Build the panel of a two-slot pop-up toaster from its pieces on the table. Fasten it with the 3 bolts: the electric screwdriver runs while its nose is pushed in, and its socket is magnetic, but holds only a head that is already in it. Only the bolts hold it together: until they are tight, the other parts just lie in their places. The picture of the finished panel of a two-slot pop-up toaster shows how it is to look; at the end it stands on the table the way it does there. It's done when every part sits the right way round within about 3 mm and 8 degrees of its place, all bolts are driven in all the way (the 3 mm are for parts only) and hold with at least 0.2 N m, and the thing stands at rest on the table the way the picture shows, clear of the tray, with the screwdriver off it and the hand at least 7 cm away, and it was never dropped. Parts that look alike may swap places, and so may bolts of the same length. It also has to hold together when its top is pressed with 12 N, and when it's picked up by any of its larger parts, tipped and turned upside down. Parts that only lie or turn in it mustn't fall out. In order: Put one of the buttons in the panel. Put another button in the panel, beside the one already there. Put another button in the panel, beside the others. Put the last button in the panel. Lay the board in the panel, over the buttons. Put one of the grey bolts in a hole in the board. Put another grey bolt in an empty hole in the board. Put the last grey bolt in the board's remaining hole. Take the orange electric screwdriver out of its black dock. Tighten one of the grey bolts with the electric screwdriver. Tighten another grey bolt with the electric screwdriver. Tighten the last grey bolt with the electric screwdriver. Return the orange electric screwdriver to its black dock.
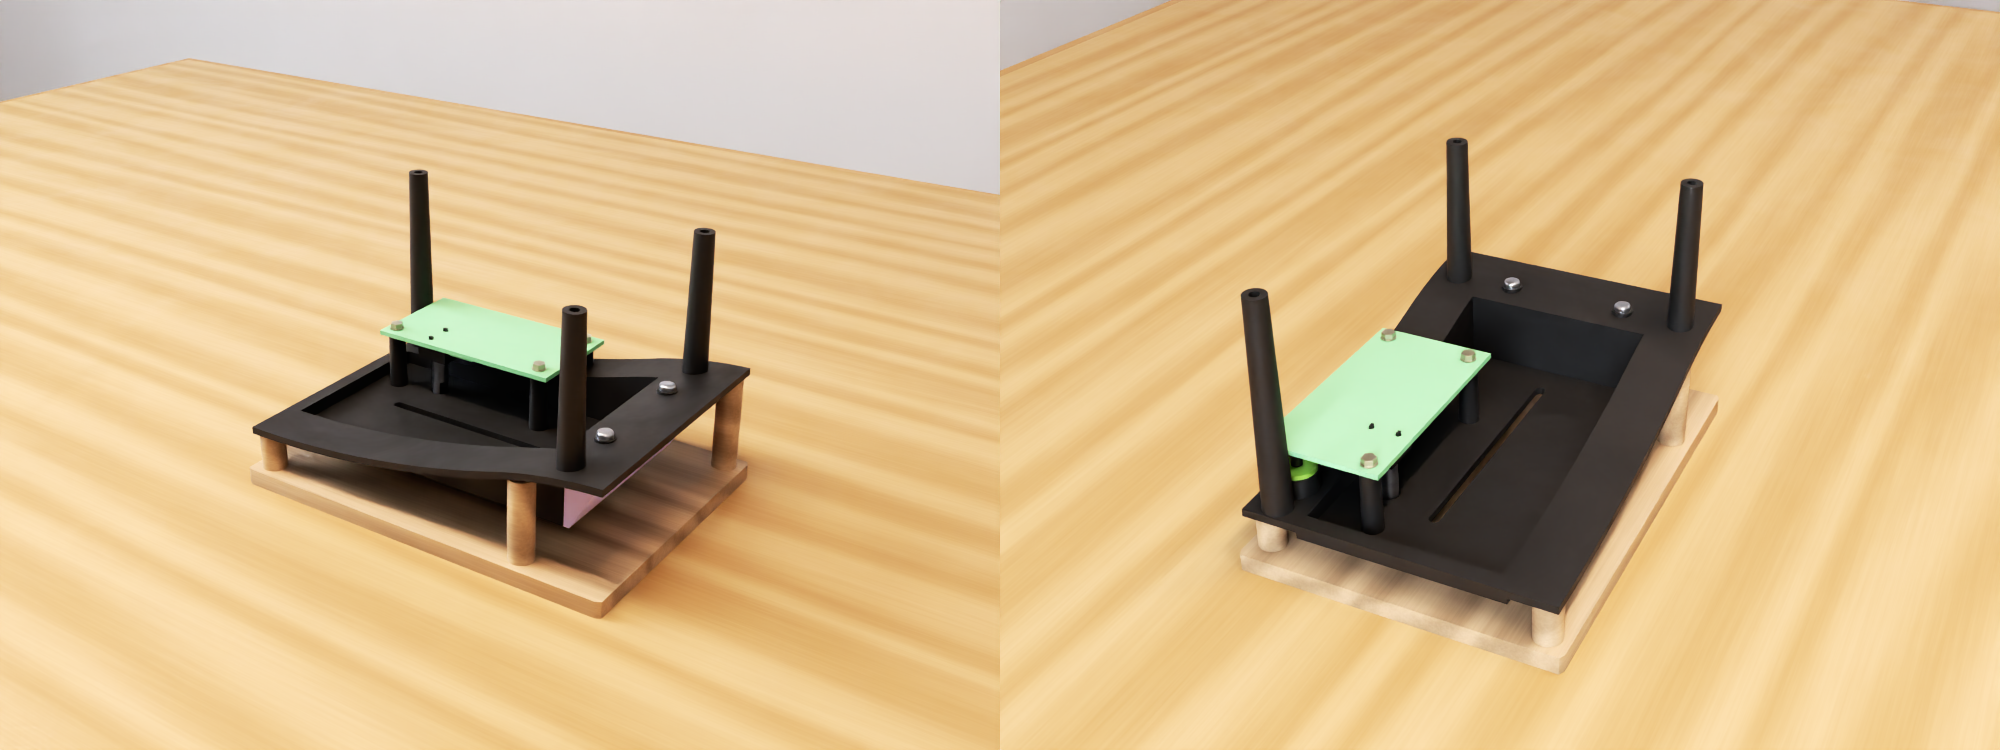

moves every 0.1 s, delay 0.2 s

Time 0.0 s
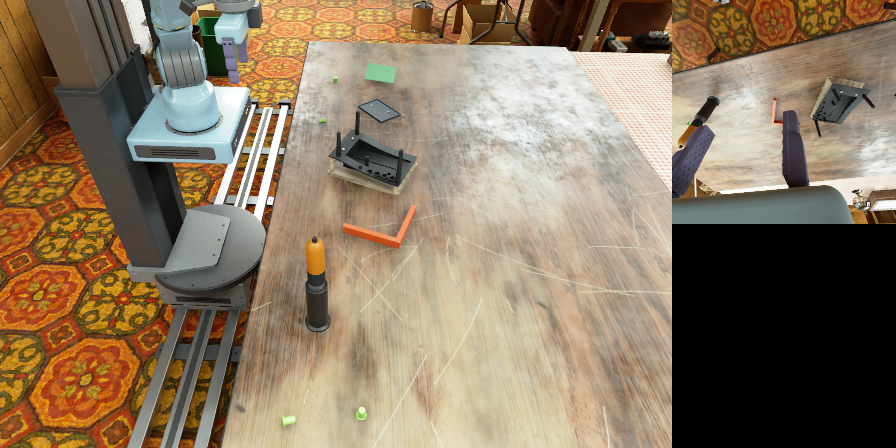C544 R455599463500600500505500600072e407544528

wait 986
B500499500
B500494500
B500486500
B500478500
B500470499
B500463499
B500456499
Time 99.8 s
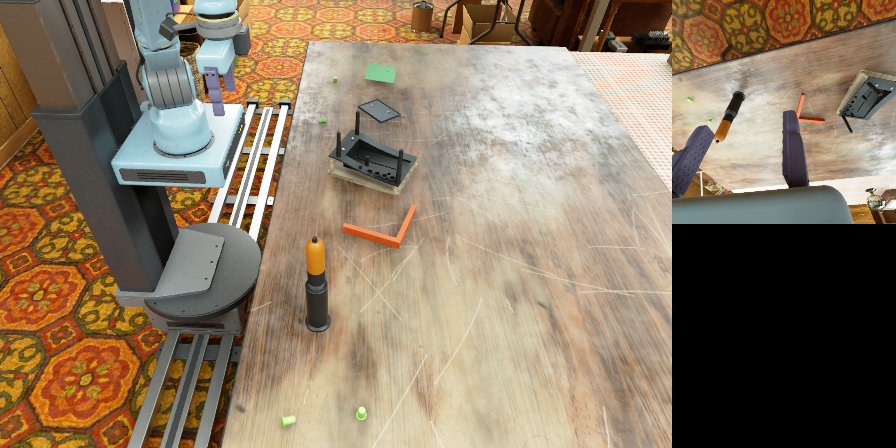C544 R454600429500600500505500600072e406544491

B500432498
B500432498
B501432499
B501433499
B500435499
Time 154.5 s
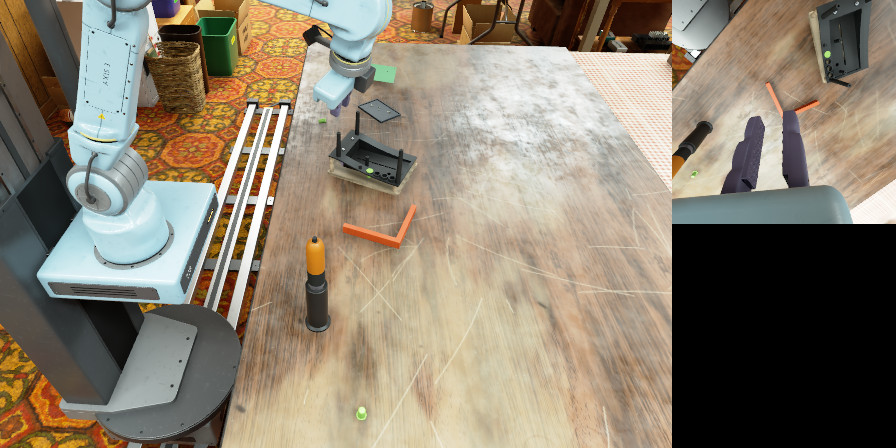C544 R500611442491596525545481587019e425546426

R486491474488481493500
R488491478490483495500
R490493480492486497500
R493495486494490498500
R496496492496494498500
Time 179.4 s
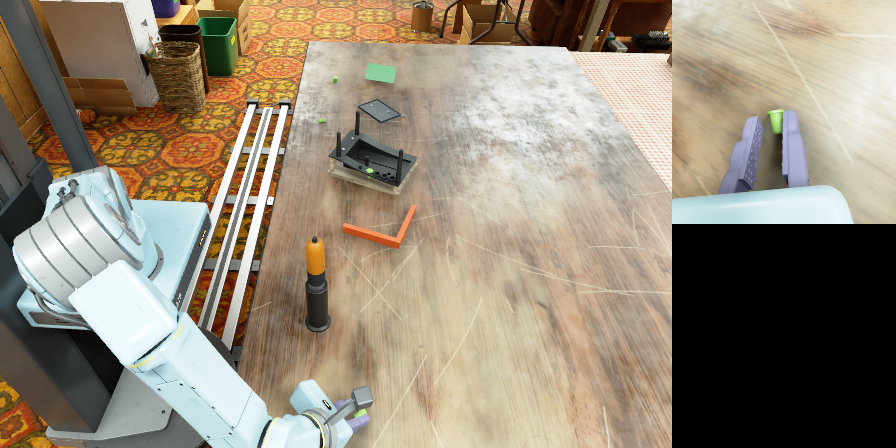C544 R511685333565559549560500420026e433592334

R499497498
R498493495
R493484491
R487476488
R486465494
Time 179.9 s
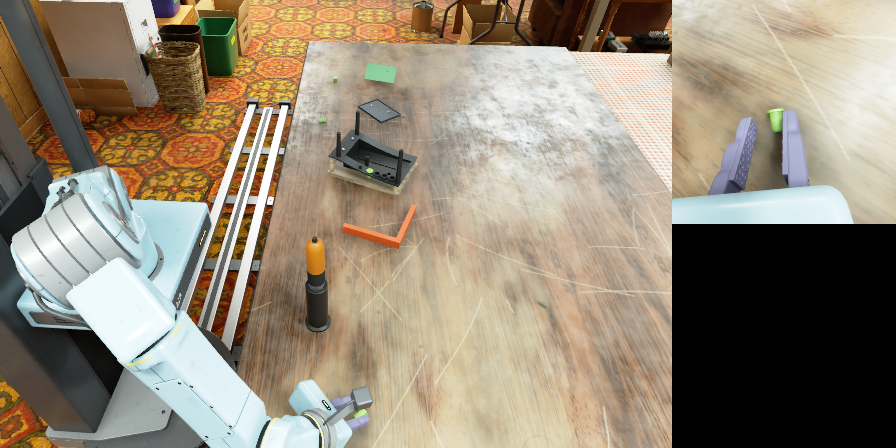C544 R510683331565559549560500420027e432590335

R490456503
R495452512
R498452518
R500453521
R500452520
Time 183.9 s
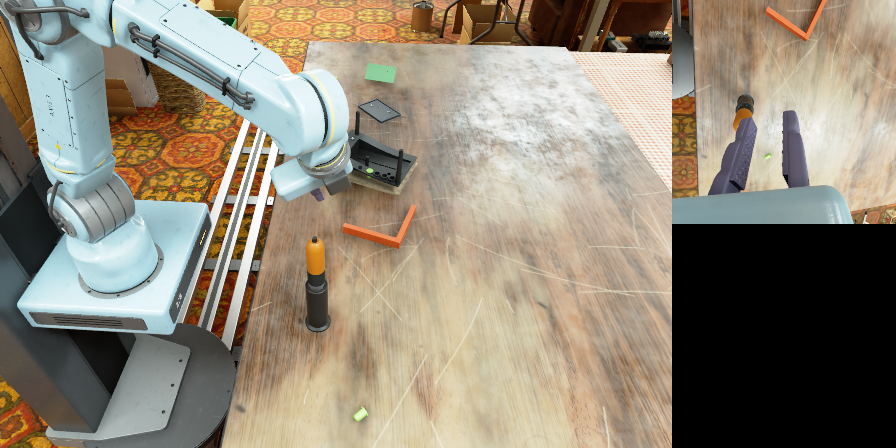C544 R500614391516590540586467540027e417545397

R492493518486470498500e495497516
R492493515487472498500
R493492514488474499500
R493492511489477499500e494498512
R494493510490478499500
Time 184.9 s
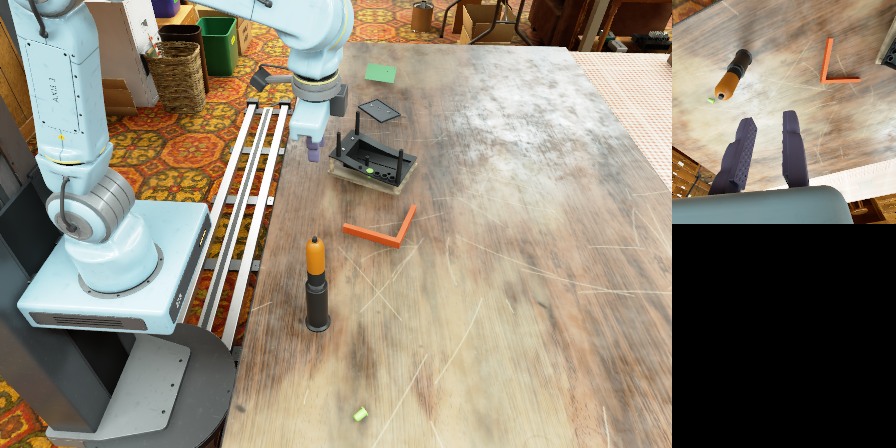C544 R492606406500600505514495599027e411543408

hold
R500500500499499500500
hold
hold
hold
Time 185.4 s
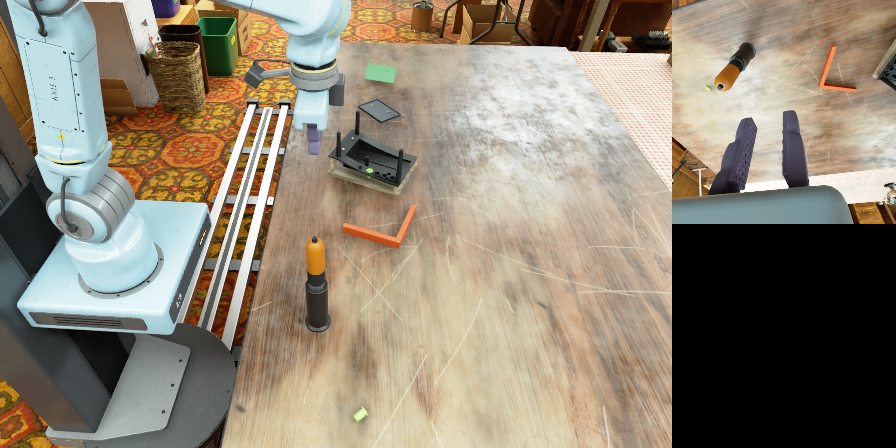C544 R491605407500600500505500600027e411543409

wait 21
R500500499500501500500
R502502496500504499500
R504505492500509498500
R506509485500516496500
R508513479499523495500
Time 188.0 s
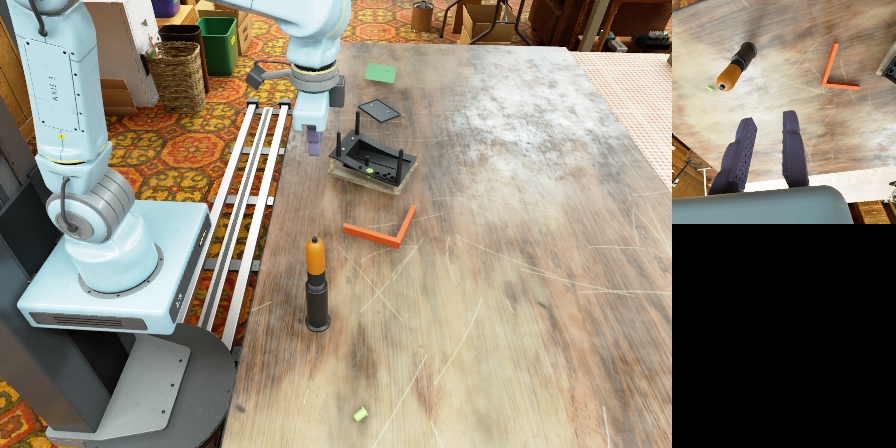C544 R492606405501600500512500599027e411543409

R511516475498527494500
R513518473497529493500e509502501
R512518471496530494500
R511518471496530494500
R511518469495530495500
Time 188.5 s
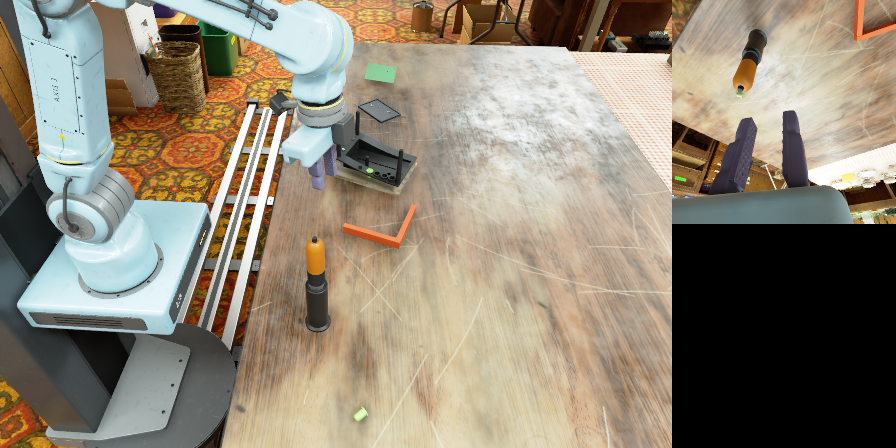C544 R498615391511599493558500581027e415544408

R511518470494530496500
R512518469494530496500
R511517468494530496500
R510516469493530497500
R510517471493530498500
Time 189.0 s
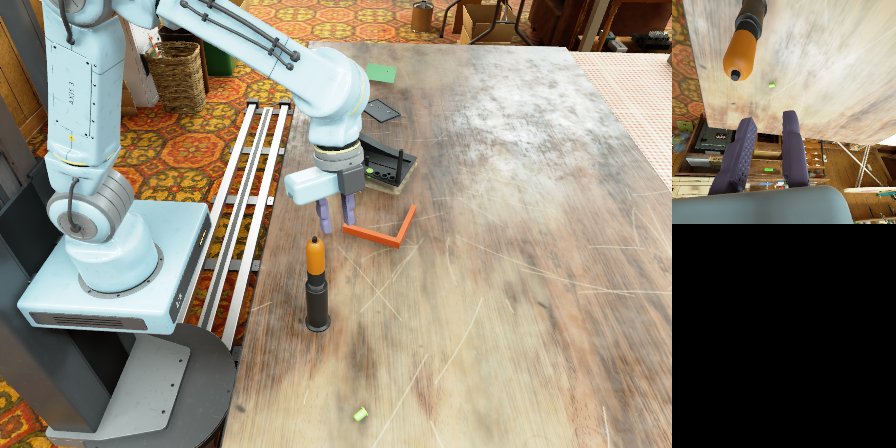C544 R504625374510597477593500537027e426547407

R511517471493530499500
R512517470493530500500
R512517470493530501500
R511518470493530501500
R512518470493530502500
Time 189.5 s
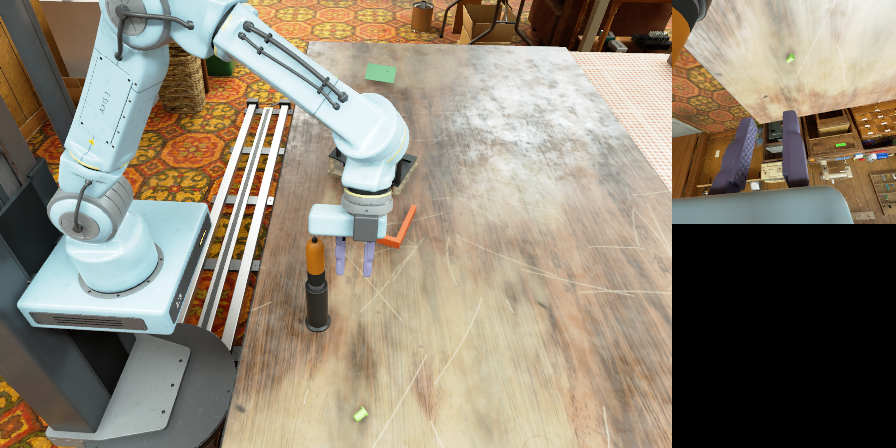C544 R510634358493593463598500480027e445557407

R512518470493530503500
R512518471494529504500
R511521472495528504504
R510532476496524503500
R506541483497517503500
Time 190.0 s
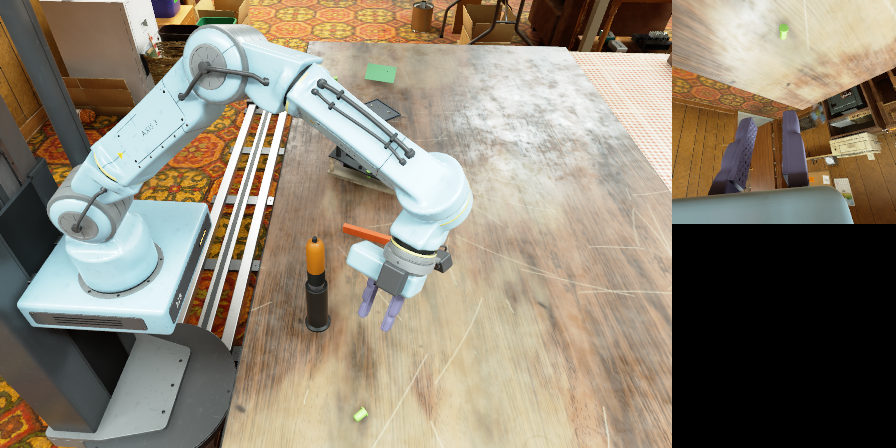C544 R517644342466587464573500431028e468578402

R501544493498508501497
R498542498499502500500
R496537499
R496530496
R496520497
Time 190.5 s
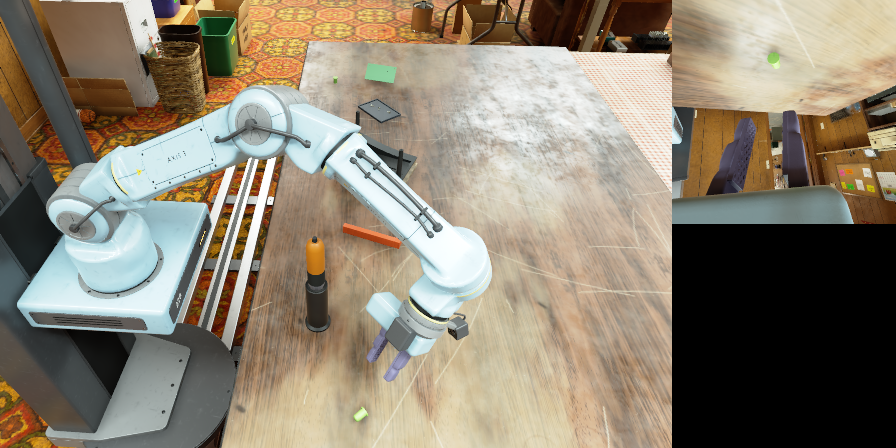C544 R518666338458585467561499420028e477593397

R498512499
R499505500
hold
hold
hold
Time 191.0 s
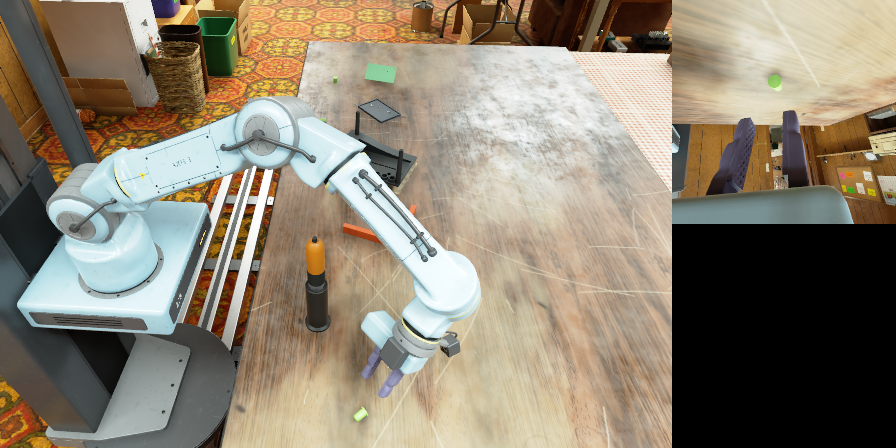C544 R517673337458585467561499421028e478595397

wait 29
R500501499
R499505499
R498510498
R496517496501500500500
R494523494
R493524494
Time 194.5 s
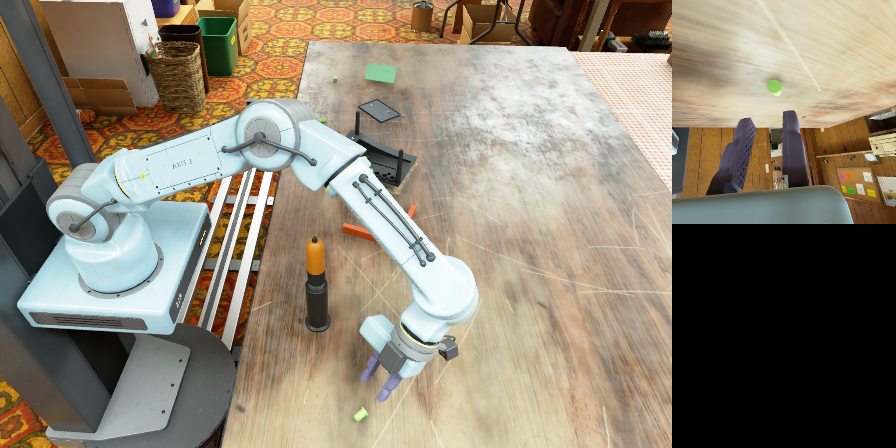C544 R516677336458585468561500421028e479597396

R494520495
R495514496
R497509497500500500488
hold
hold
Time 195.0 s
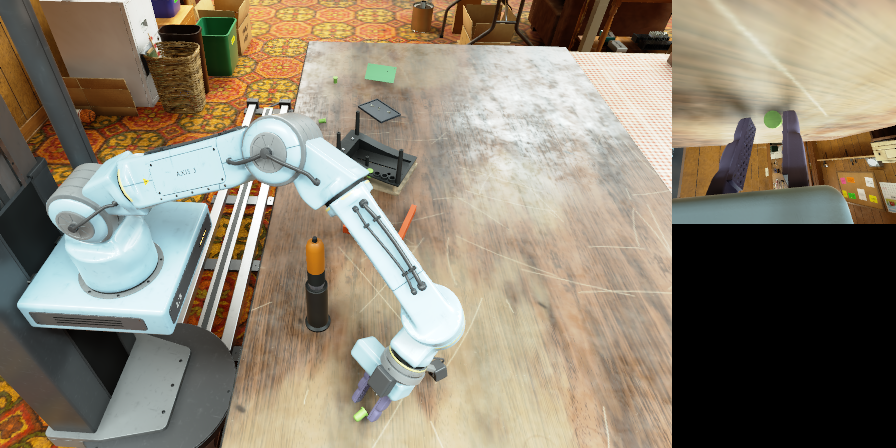C544 R513686333458585468561500421027e481601394

R499500500
R499500500500500500494
R500500500
R500500500500500500494
hold
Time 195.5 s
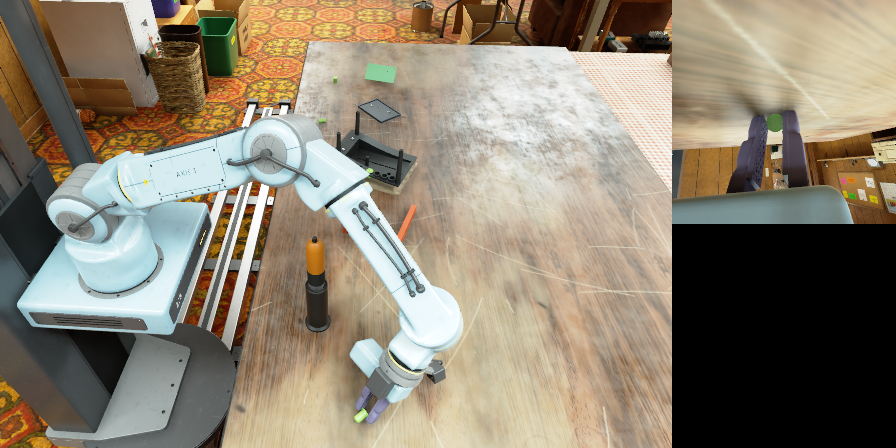C544 R513687333458585468561500421015e481601394

hold
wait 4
Re504506510
hold
R501500501
hold
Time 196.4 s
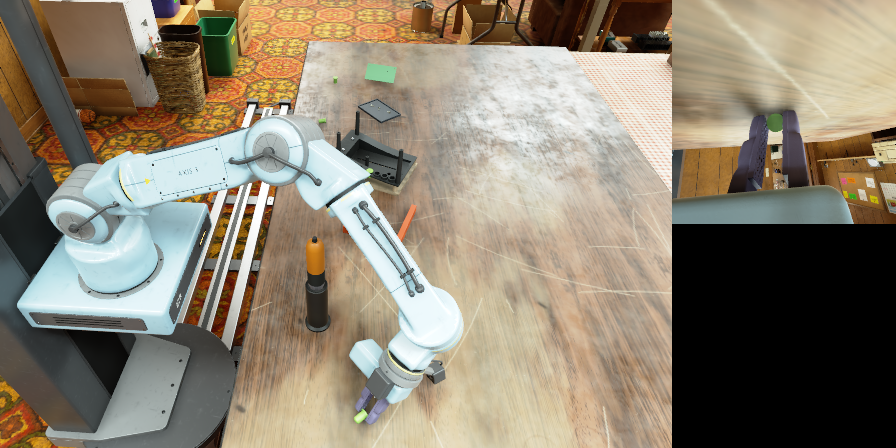C544 R513687333458585468561500421015e482602396

hold
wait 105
R500498500
R500493500
R500484501
R500471504500499499500
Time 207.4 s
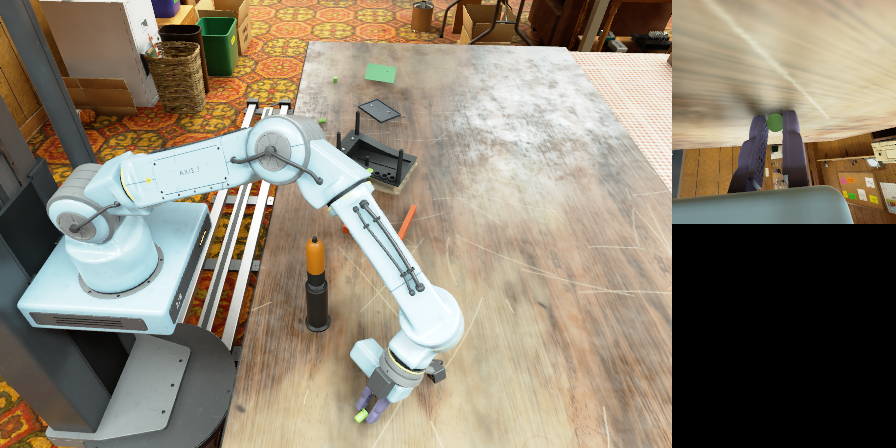C544 R513686333458585468561500421015e481601396

R501463510502498498500
R503461521504497496500
R504464530505495494500
R504464534506494492500
R504463535507494492500
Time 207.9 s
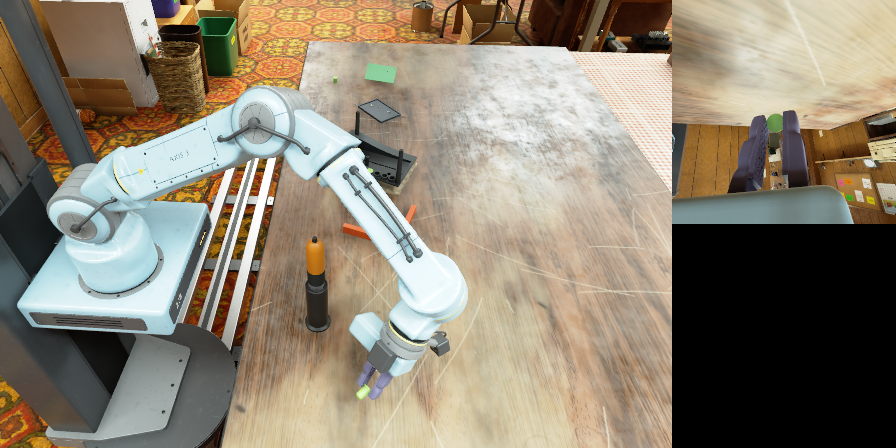C544 R513669339463588470564500423015e474586402

R505463536508494493500
R505463537508494493500
R504463537507494493500
R504463537507494493500
R504465539509493493500
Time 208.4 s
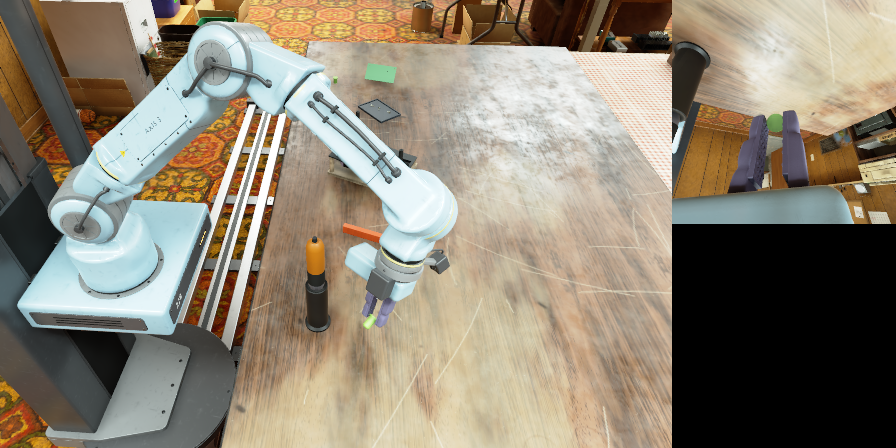C544 R516649359480596479573500431015e459568409

R503470542510492493500
R504475545510492492500
R505481548511492492500
R505489550512491492500
R504494553513491492500
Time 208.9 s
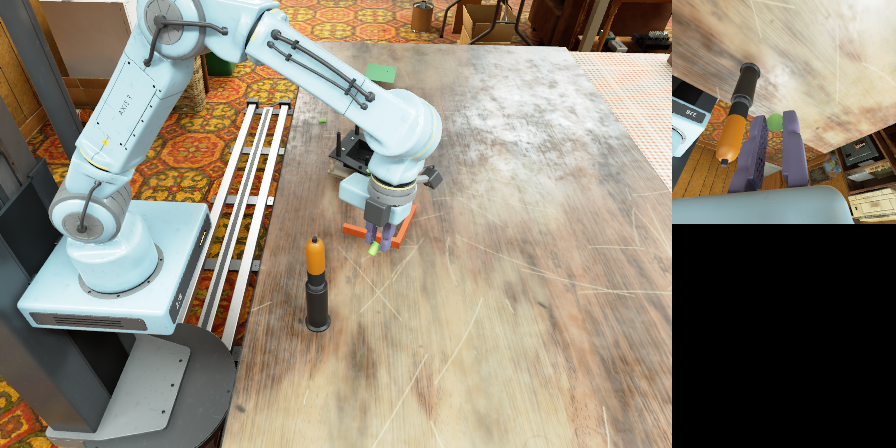C544 R518632382496600493582499442015e446558413

R503498556514491493500
R503500558514490493500
R504501557514490493500
R505502557514491494500
R506505555514491494500
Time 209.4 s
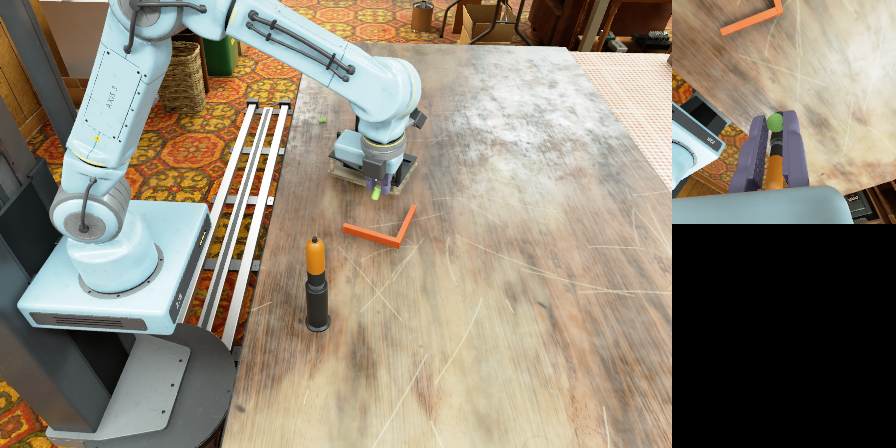C544 R520630412509598519591500458015e439554416

R506508554514491495500
R505513550514491496500
R505518546514491496500
R505523545514492496500
R504528546513492497500
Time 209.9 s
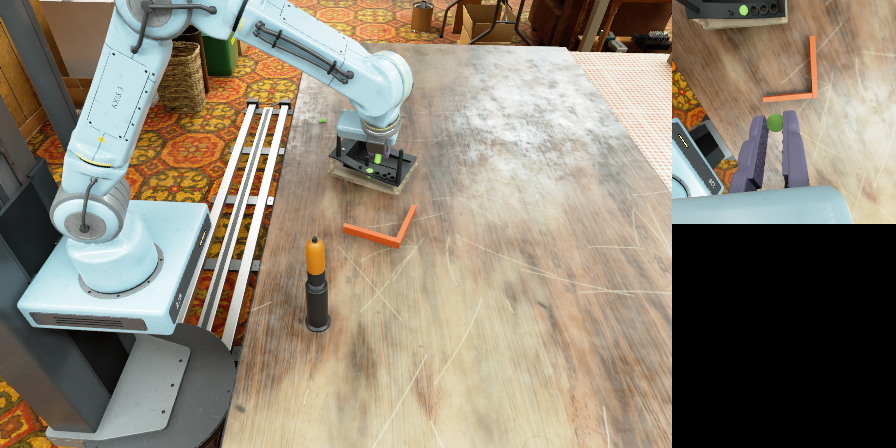C544 R522634441512589545596500474015e443556418

R504530546512492498500
R504530546512493498500
R506531544513493498500
R506532541512493499500
R504532536511493499500e531530498
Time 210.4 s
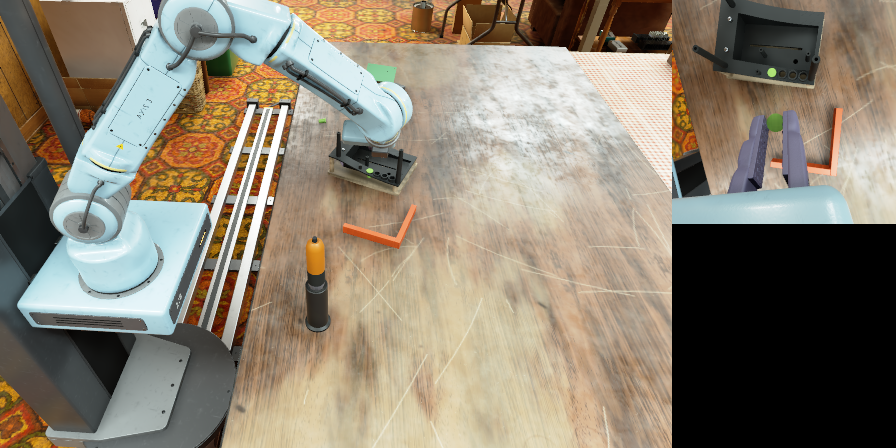C544 R524649467508575566599500488015e456566420

R502533529509494499500
R501533515505497499500
R500531506502499500500
R500522501
R501514499
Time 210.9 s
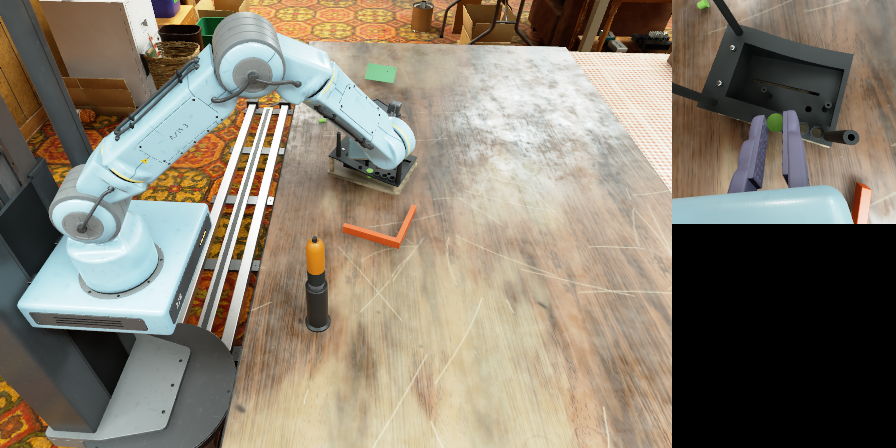C544 R525666482502564577600500498015e469580420

hold
hold
R500500500
hold
hold
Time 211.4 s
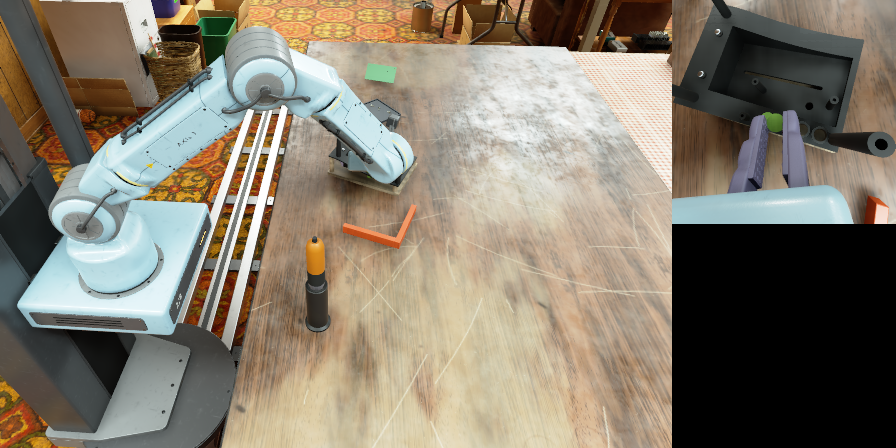C544 R526672482502564577600500498015e471582420

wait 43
R501500500501500500500
R501502500503500502500
R502503500504500503500
R502504500504500503500
R501504500503500502500
R501505500
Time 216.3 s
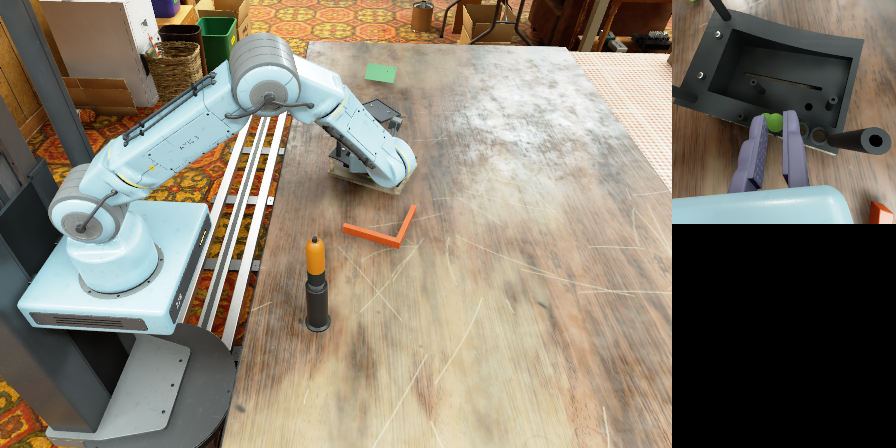C544 R526673482499560580600504498015e473585418

R500506500
R500506500
R499506500500500501500
R500505500
R500504500
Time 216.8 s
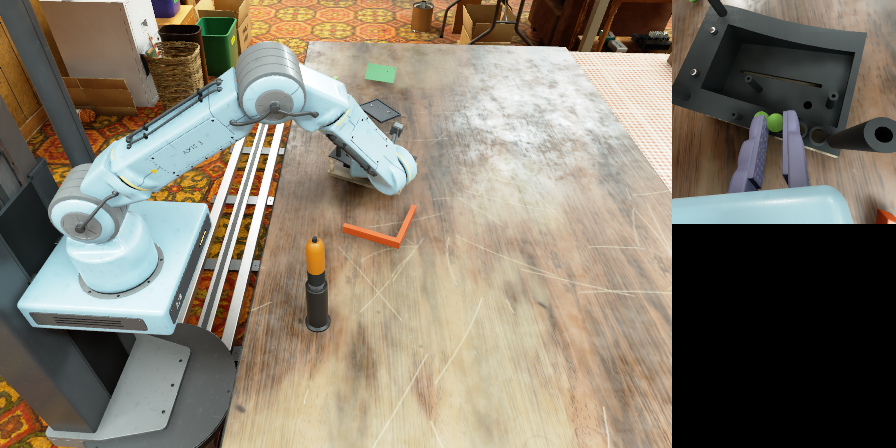C544 R526676482499559581600505498015e474587417

hold
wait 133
R500500500500500500514
R500500500500500500504
hold
hold
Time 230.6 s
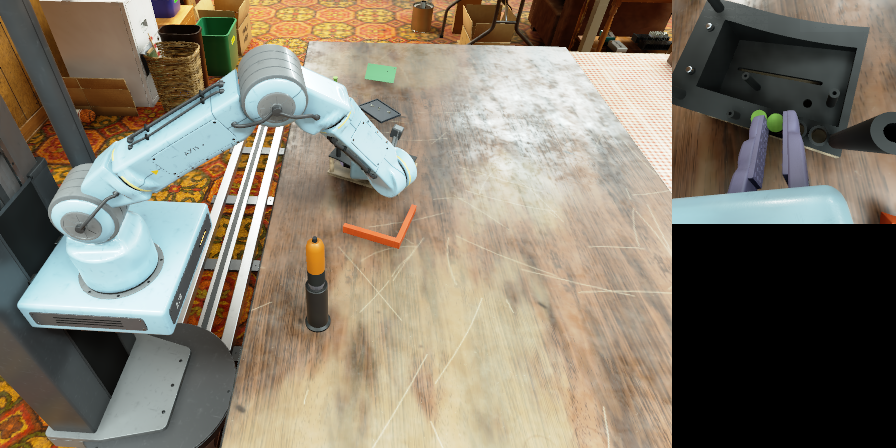C544 R526676482499559581600505498020e475588417

R500499501
R500495501
R499487502
R496478505
R494470506
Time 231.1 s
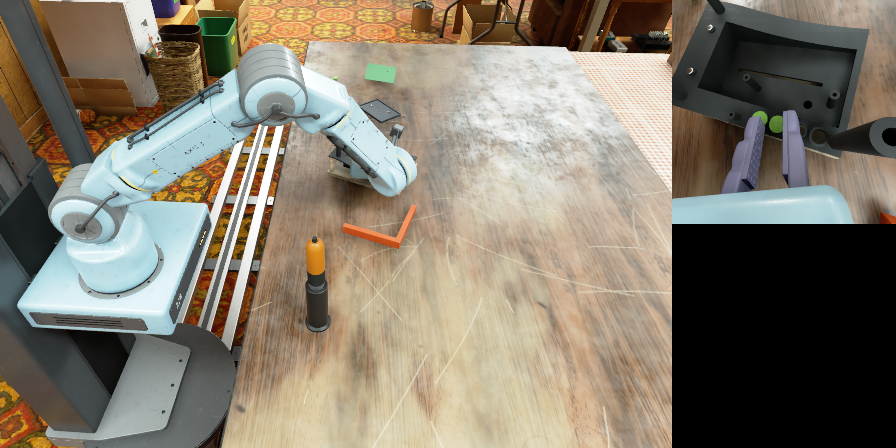C544 R526675482499559581600505498019e474586418

R495463506
R497461504
R499464502
R500472500
R500482500
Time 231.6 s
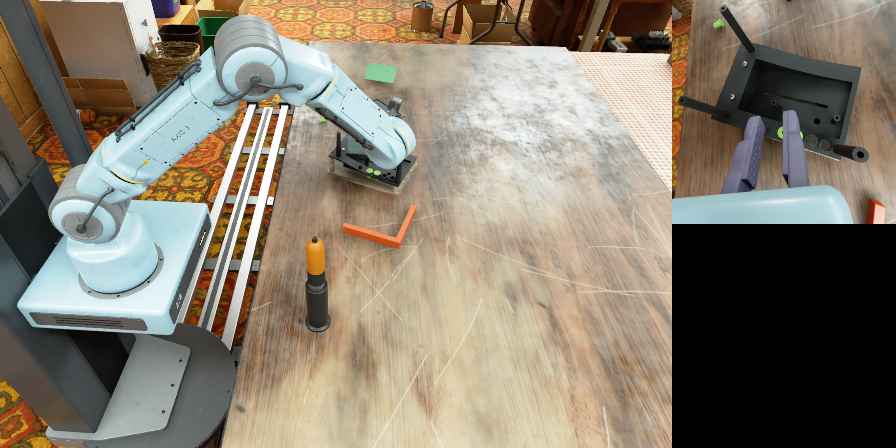C544 R524657485499559581600505498019e465575420

R500490501
hold
R500499500
hold
hold
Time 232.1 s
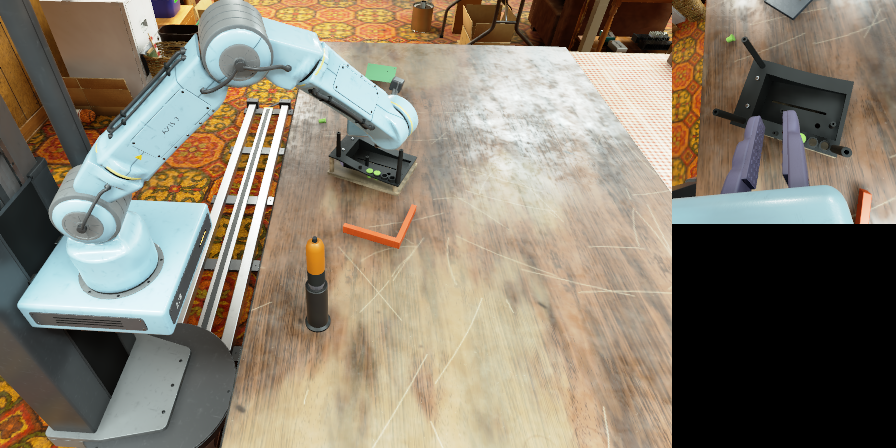C544 R524650485499559581600505498019e463572420

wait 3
B500501500
B500506500
B500515500
B499526500
B499536500
B500545500
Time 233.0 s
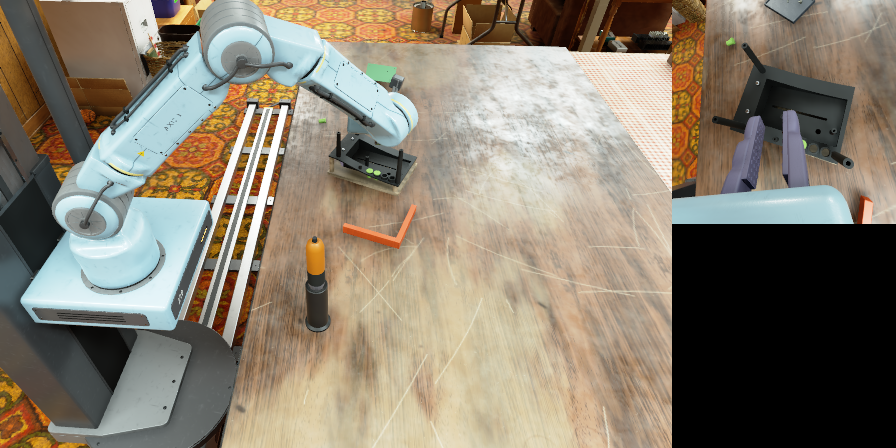C544 R524650490499559581600505498019e463572426

B499552500
B499558499
B499561499
B498564500
B499566500
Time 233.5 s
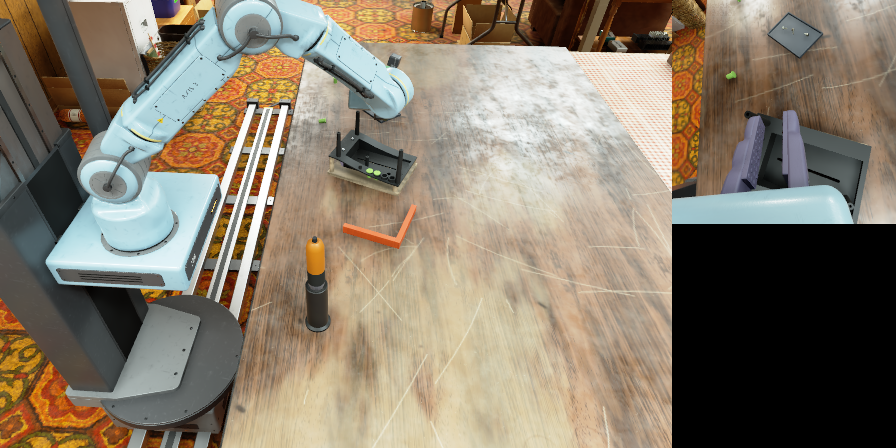C544 R526650519499559581600506498019e464572454

B499565500
B499561500
B499557500
B499552500
B499545500
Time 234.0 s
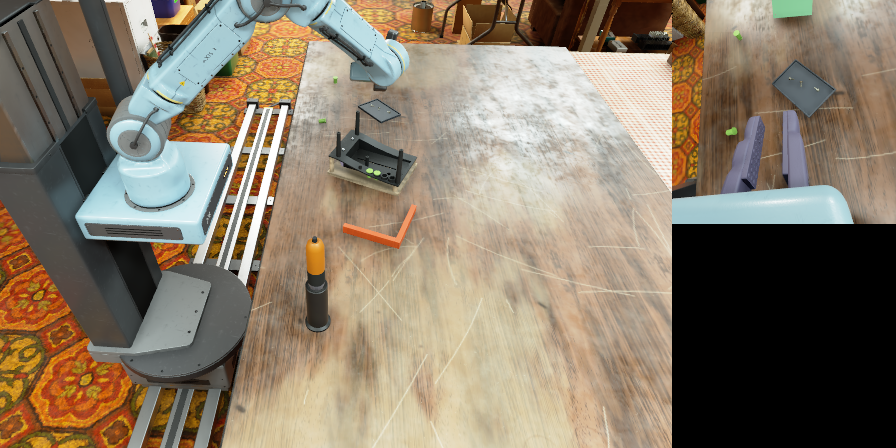C544 R528650553499559581600505498019e466572489

B499536500
B500528499
B500518500
B499508500
hold
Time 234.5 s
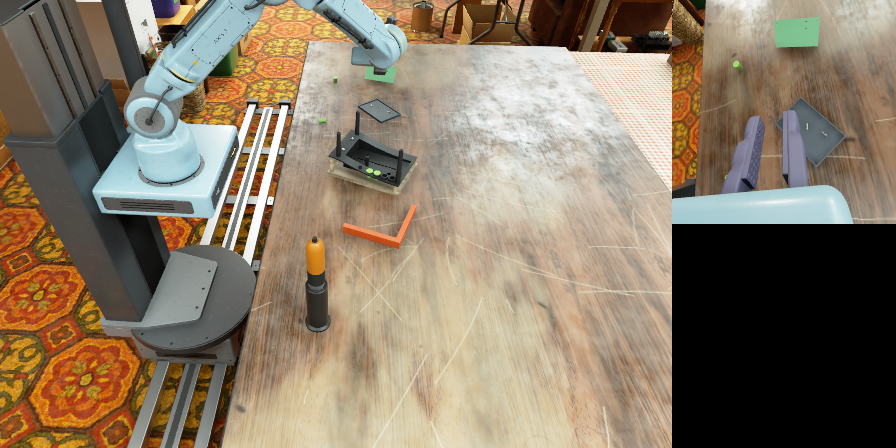C544 R528650572499559581600505497019e467572507

hold
hold
hold
hold
hold
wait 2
